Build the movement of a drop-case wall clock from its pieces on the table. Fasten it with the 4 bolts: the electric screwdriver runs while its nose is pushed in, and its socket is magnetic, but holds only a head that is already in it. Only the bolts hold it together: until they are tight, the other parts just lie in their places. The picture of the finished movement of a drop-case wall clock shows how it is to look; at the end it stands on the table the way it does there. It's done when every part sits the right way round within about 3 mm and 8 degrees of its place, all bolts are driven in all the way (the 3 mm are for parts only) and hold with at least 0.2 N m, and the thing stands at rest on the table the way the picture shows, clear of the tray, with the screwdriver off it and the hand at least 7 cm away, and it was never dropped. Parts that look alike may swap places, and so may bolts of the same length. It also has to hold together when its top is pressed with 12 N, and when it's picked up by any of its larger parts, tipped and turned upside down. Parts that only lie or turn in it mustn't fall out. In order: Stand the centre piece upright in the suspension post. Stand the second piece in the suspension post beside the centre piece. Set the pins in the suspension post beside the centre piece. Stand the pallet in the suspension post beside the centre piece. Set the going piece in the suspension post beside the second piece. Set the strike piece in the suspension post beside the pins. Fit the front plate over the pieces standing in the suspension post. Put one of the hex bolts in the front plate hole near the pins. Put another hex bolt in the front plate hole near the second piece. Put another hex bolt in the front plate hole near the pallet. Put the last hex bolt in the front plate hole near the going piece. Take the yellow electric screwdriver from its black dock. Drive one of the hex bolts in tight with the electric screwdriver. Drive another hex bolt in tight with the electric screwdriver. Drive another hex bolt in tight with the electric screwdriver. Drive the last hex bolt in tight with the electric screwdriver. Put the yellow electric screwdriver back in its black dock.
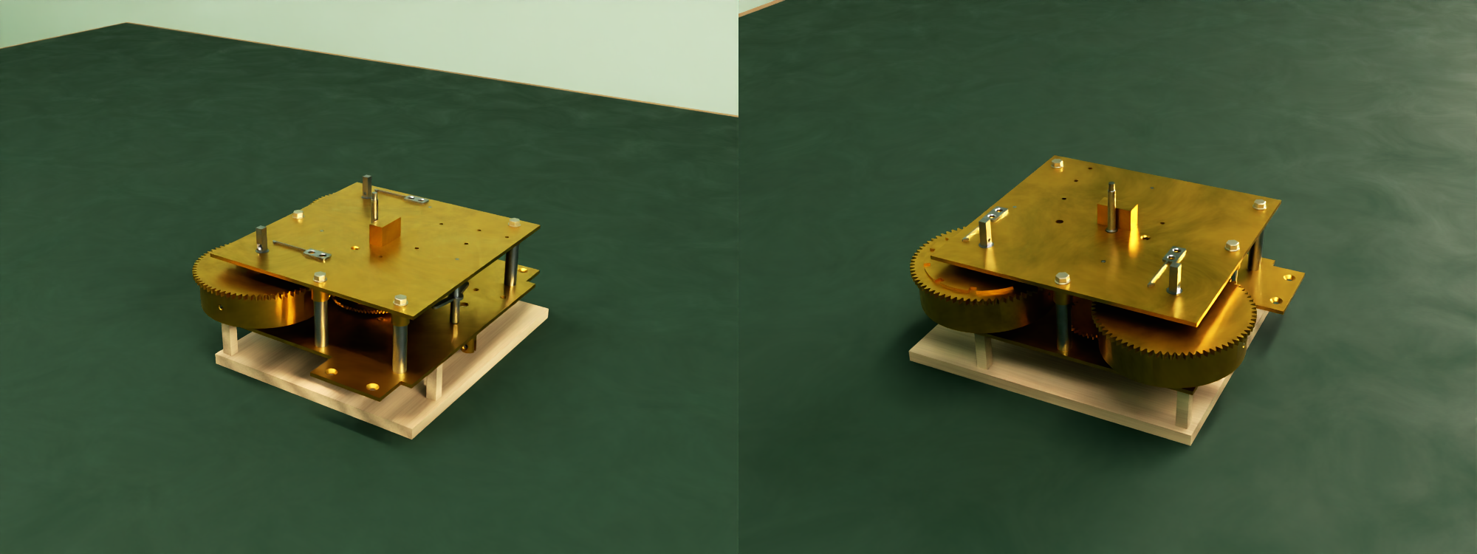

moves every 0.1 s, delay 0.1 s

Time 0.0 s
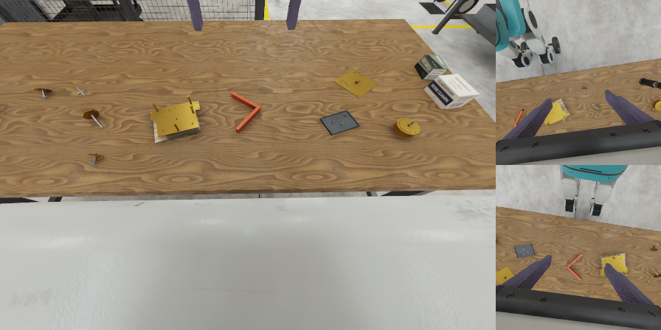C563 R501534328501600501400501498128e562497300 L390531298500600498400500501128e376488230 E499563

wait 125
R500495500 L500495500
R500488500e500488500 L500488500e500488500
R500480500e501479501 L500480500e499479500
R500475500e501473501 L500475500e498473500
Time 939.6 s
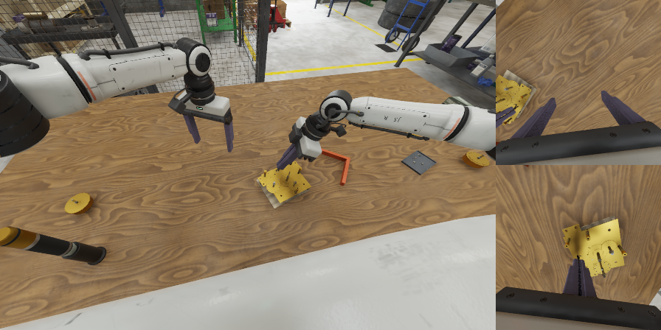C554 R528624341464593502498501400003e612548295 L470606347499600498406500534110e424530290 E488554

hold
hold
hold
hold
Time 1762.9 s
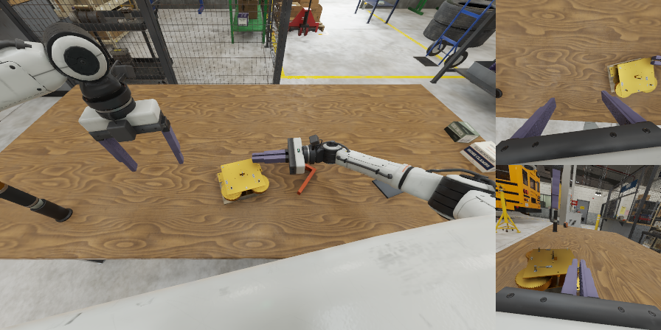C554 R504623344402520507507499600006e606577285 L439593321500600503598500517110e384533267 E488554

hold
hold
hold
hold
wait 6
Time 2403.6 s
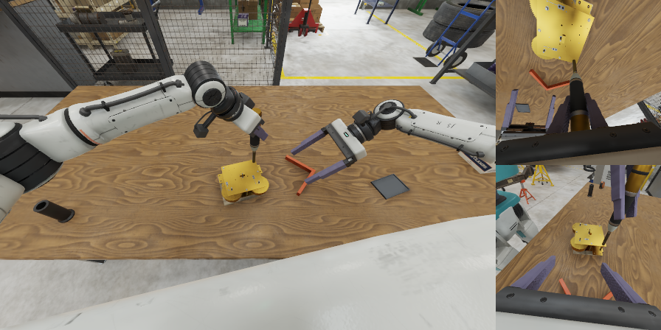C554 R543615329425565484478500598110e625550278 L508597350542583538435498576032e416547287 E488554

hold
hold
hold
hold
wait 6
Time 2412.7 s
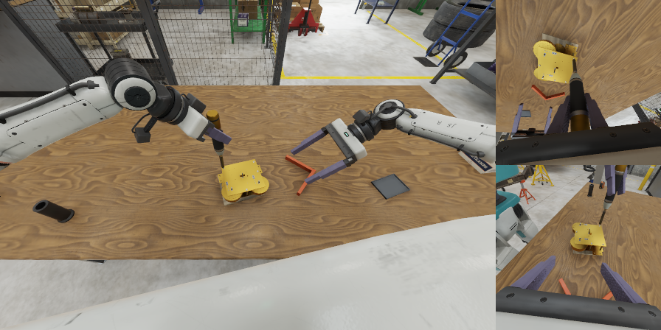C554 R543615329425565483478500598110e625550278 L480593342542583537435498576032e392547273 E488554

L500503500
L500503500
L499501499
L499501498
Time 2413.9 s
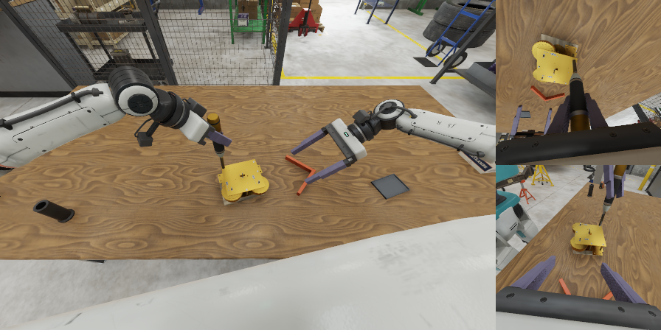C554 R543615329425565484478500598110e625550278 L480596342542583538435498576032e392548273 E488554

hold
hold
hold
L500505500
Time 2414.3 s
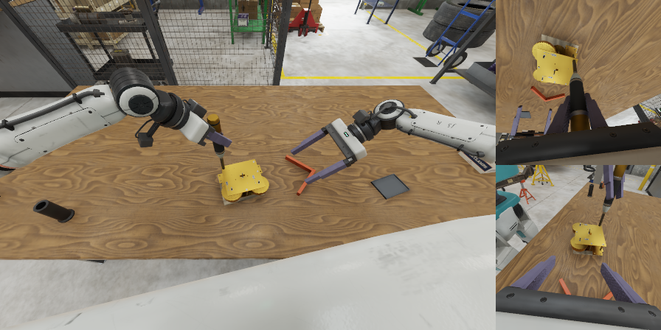C554 R543615329425565484478500598110e625550278 L480596342542583538435498576032e392548273 E488554

hold
L499506500
hold
L499505499
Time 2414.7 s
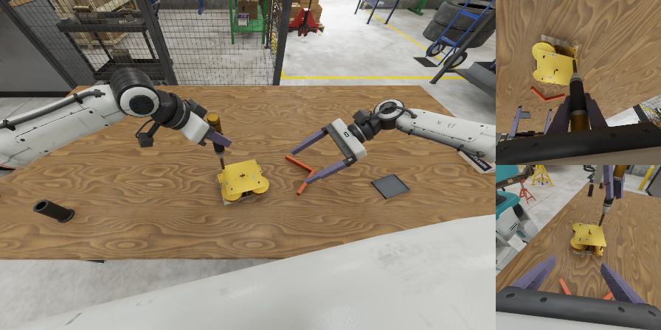C554 R543615329425565484478500598110e625550278 L480596342542583538435498576032e392548273 E488554

hold
hold
L500506500
hold
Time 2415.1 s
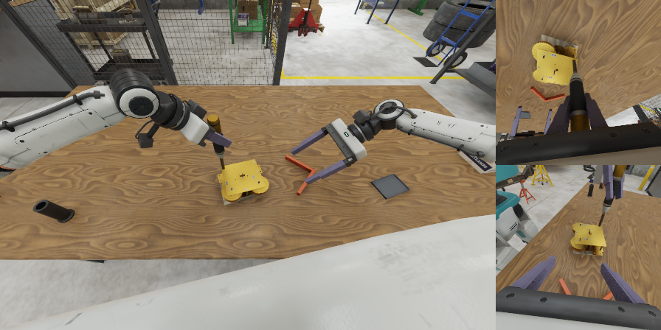C554 R543615329425565484478500598110e625550278 L480596342542582538435498576032e392549273 E488554

L500505500
hold
hold
hold
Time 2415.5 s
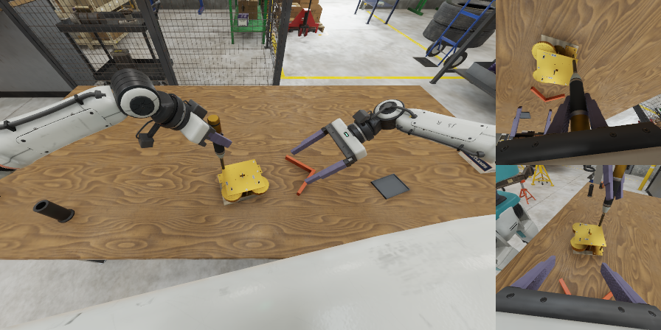C554 R543615329425565484478500598110e625550278 L480596342542583538435498576032e392548273 E488554

L500506500
hold
hold
hold
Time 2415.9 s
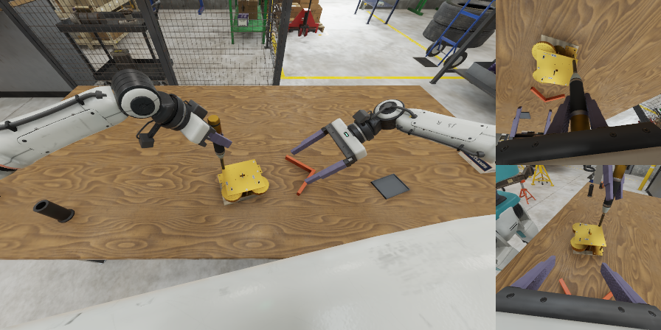C554 R543615329425565484478500598110e625550278 L480597342542583538435498576032e392548273 E488554

hold
hold
L499505500
hold
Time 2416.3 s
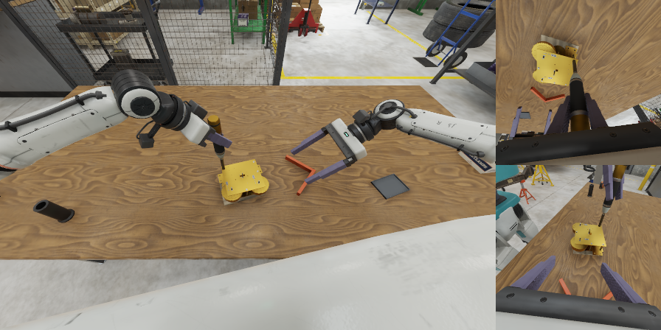C554 R543615329425565484478500598110e625550278 L480597342542583538435498576032e392549273 E488554

hold
hold
hold
hold
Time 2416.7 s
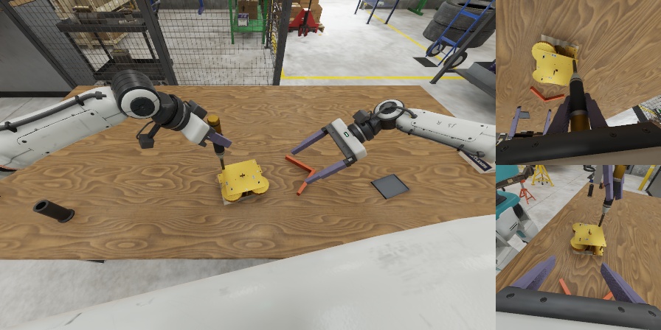C554 R543615329425565484478500598110e625550278 L480597342542583538435498576032e392549273 E488554

hold
hold
hold
hold
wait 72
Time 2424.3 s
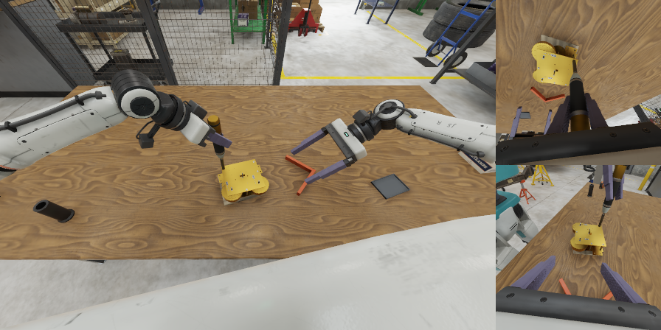C554 R543615329425565484478500598110e625550278 L480597342542583538435498576032e392549273 E488554

hold
hold
hold
hold
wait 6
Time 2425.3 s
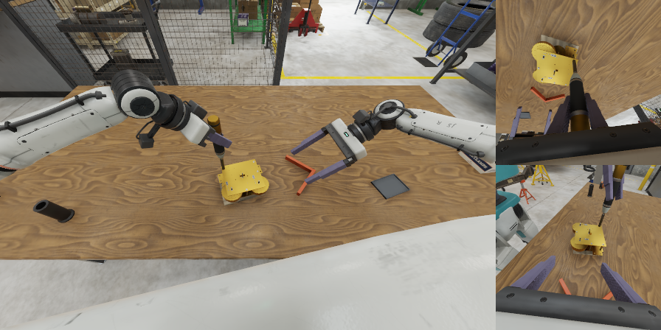C554 R543615329425565484478500598110e625550278 L480597342542583538435498576032e392549273 E488554

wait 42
L499504500
L499503500
L499500499
L499498499e499495501
L500496499
L500493499
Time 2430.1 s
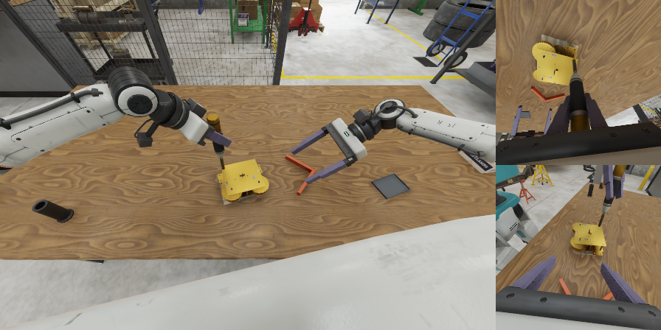C554 R543614329425565483479500598110e625550278 L480595342542582538435498576032e392546273 E488554

L500491499
L500489500
L496490500
L490495497
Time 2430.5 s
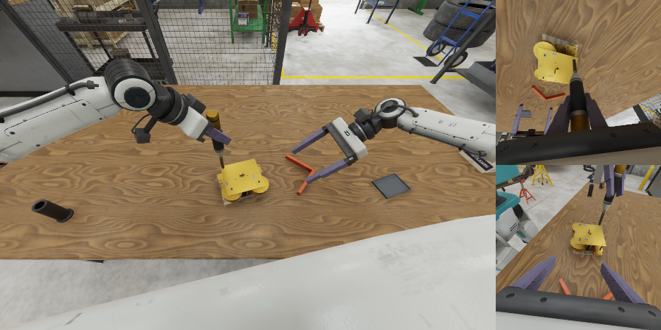C554 R543614329425565484478500598110e625549278 L480592342541583537435498576032e392545273 E488554

L481499496
L473498495
L464497491
L457498487
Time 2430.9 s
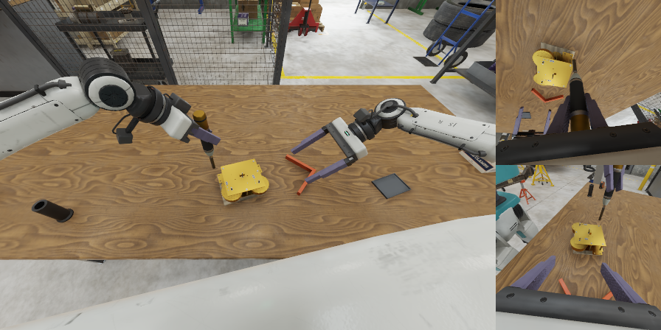C554 R543614329425564483478500598110e625550278 L468591339542583538435498576032e384545265 E488554

L452498485e473495465
L451496486
L451495486
L450497485
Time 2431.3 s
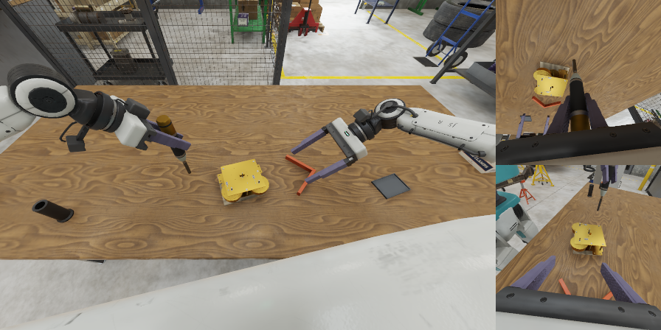C554 R543614329425565483478500598110e625550278 L447590333542583538435498576032e373544249 E488554

L450497486
L451497487
L450495487
L448493486
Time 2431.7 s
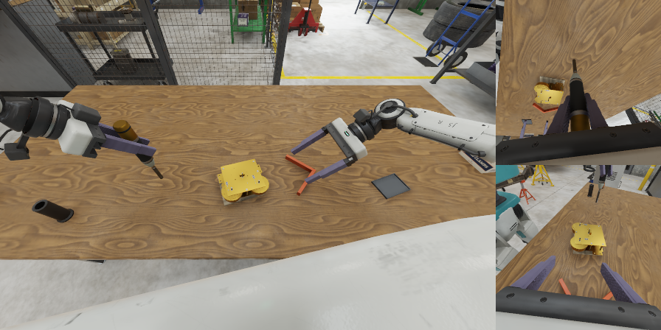C554 R543614329425564483478500598110e625550278 L425589327542583538435498576032e367542233 E488554

L447493485e493490469
L448496483
L449496484
L450497485
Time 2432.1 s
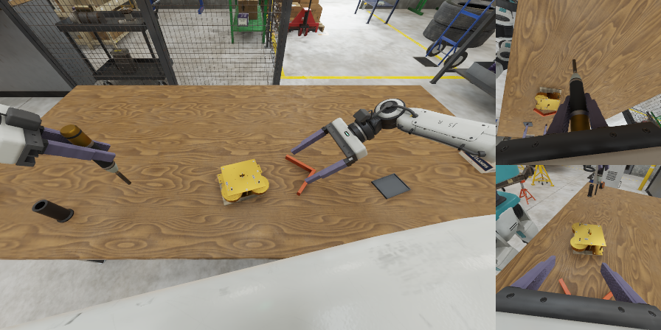C554 R543614329425565484478500598110e625550278 L402587320542583538435498576032e364539221 E488554

L450497486
L450498487
L450496486
L450494485
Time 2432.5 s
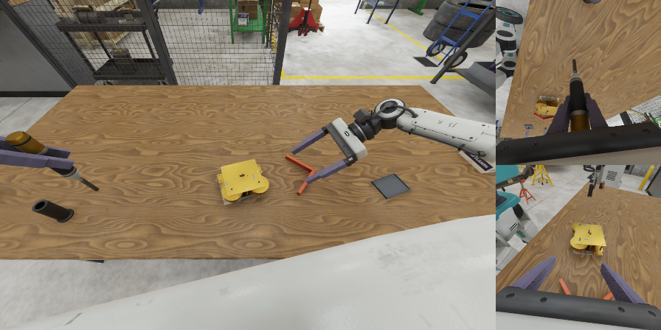C554 R543614329425565484478500598110e625550278 L380586314542583538435498576032e364538215 E488554

L449493485
L448494485
L452496487
L459499490
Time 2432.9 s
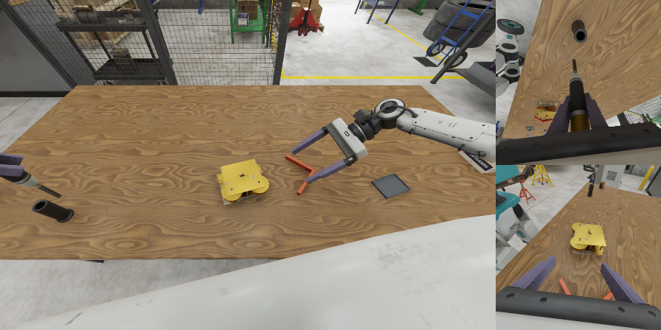C554 R543614329425565484478500598110e626550278 L358584307542582538435498576032e364537216 E488554

L468501492
L476502493e500497509
L485502495
L492503498
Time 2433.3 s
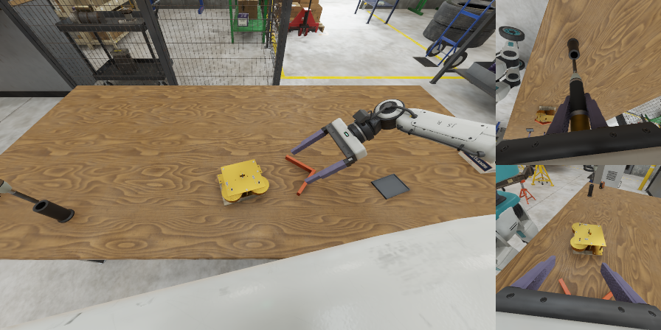C554 R543615329425565484478500598110e625550278 L347585304542583538435498576032e364538220 E488554

L497505499
L499506500
L499511499
L499517499
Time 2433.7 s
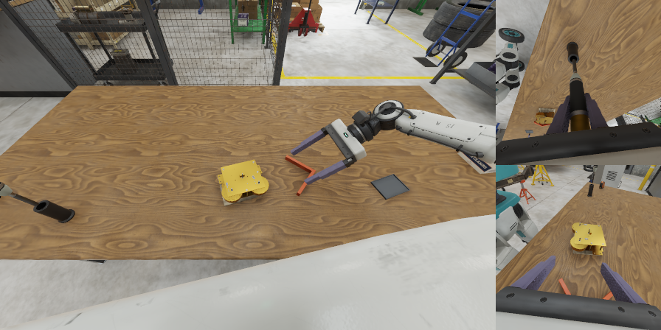C554 R543615329425565483478500598110e625550278 L346589304541583537435498576032e364539220 E488554

L499520500
L500521500
L501522500
L502522500
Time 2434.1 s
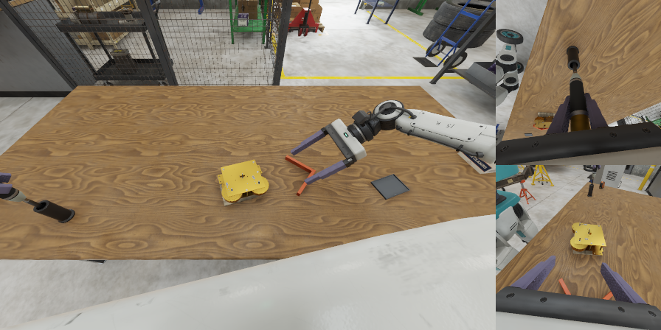C554 R543615329425565483478500598110e625550278 L346599304542583538435498576032e365541220 E488554

L501521499
L500519499
L500514500
L500510500
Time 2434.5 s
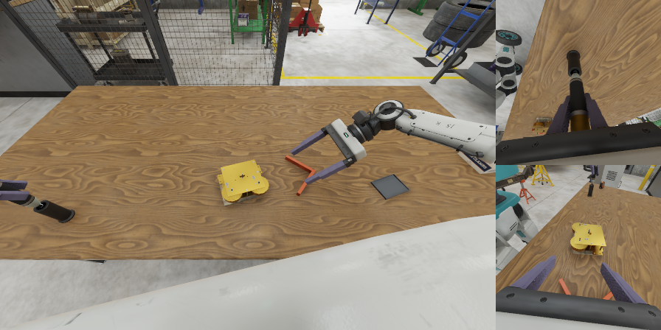C554 R543615329425565484478500598110e625550278 L346607304542583538435498576032e365544220 E488554

L500507500
L500505499
L500503499
L500502500
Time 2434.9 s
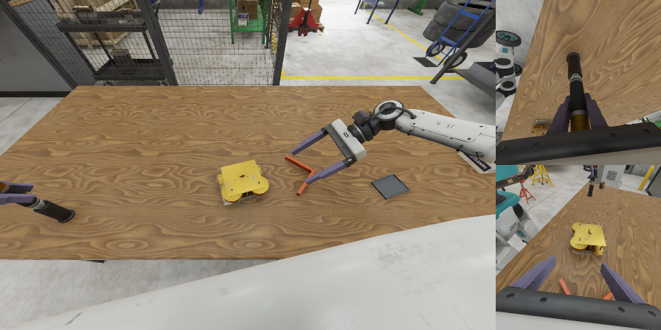C554 R543615329425565484478500598110e625550278 L346610304541583538435498576032e365544221 E488554

L501501500
hold
hold
hold
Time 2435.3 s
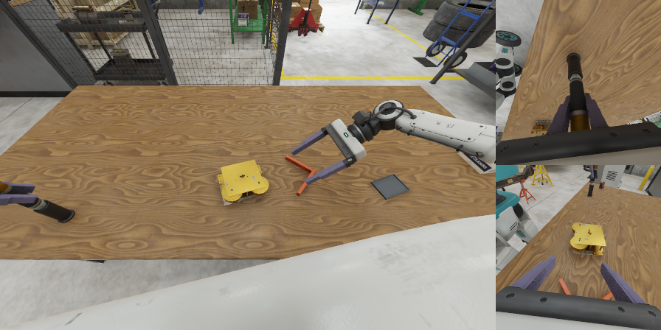C554 R543615329425565483478500598110e625550278 L346611304541583537435498576032e365545221 E488554

hold
L500499500500500500528
hold
hold
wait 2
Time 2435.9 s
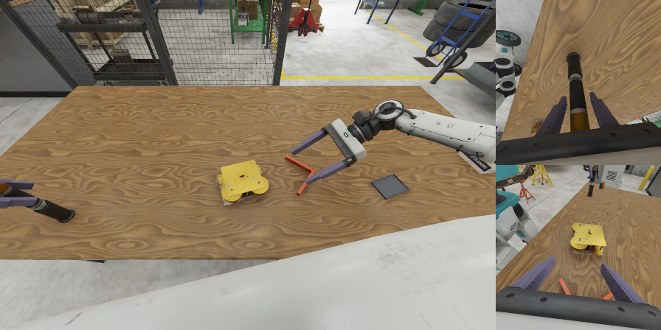C554 R543615329425565484478500598110e625550278 L346611304541583538435498576060e365545221 E488554

L500501500
hold
L498500499
L496500496
L492498493
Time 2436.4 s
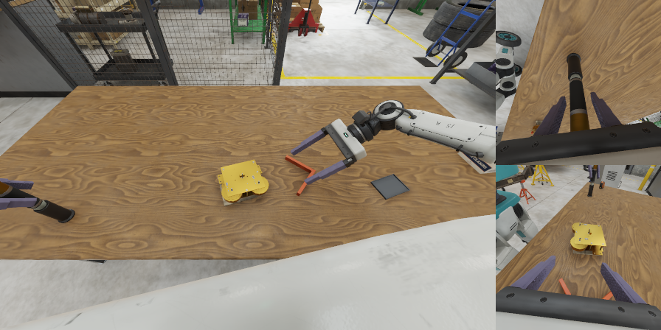C554 R543615329425565483478500598110e625550278 L345611304541583538435498576060e365545221 E488554

L487497489
L483495485
L480495481
L480495481
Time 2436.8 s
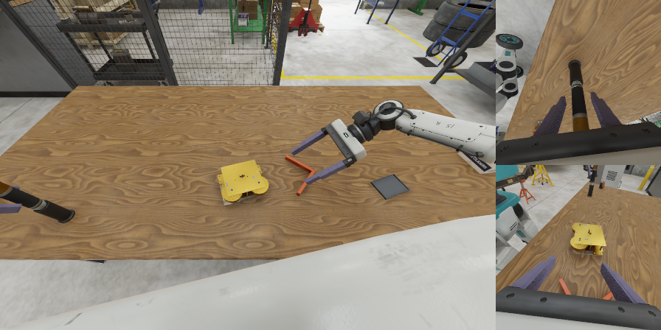C554 R543615329425565484478500598110e625550278 L338609297541583538435498576060e365544221 E488554

L483496484
L487497489
L491498493
L495499496
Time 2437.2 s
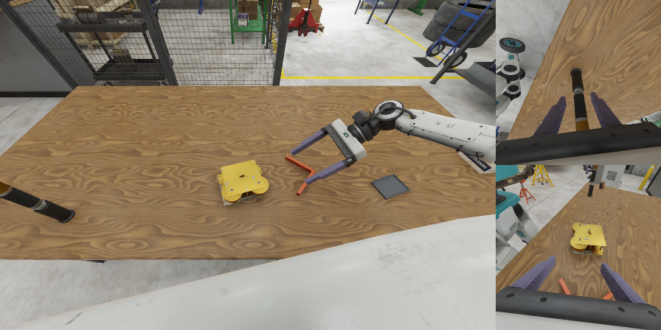C554 R543615329425565484478500598110e625550278 L332607292542583538435498576060e365544222 E488554

hold
hold
hold
hold
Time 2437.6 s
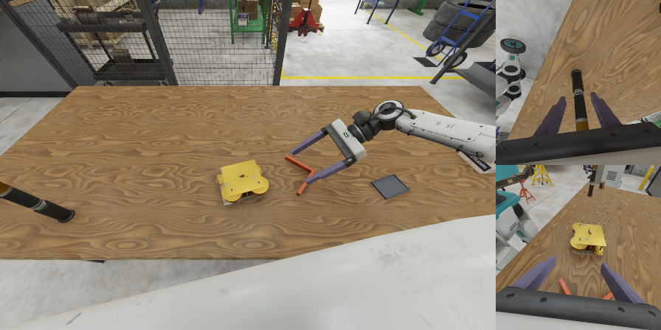C554 R543615329425565484478500598110e625550278 L332607291541583538435498576060e365544223 E488554

hold
hold
hold
hold
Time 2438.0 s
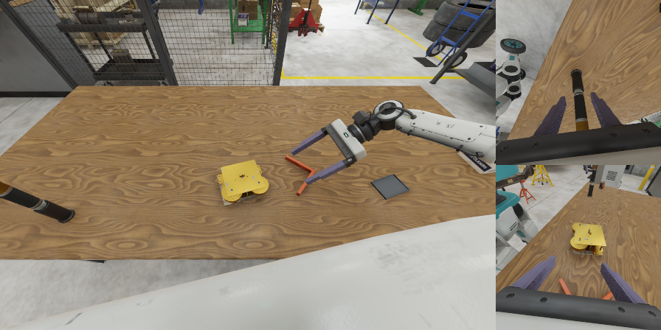C554 R543615329425565484478500598110e625550278 L332607291541583537435498576060e365544223 E488554

hold
hold
hold
hold
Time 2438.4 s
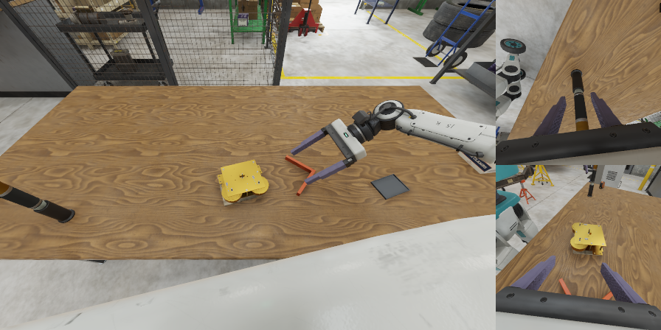C554 R543615329425565484478500598110e625550278 L332607291541583537435498576060e365544223 E488554

done
